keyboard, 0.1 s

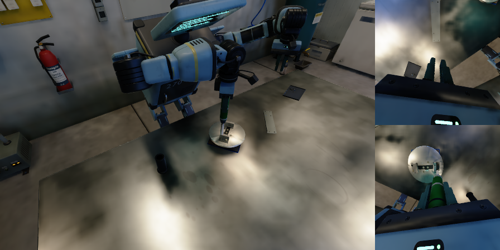R 125 436 572, 0 100 0, -22 0 -98, 29. L 418 408 820, 0 100 0, -91 0 42, 13. Base. Camera 674, -4 68 73, 100 5 0

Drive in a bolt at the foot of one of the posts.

R> a1 f5 x29
